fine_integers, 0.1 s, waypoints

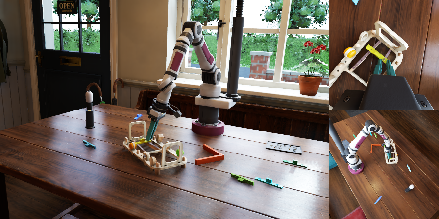R 377 -124 52, 0 -32 -95, -100 -7 3, 12. Camera 1375 488 471, -85 -46 -24, -49 87 3
37732,-12396,5177,21164,-19638,3149,1198

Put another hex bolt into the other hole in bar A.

37246,-11518,8866,21170,-19629,3148,1198
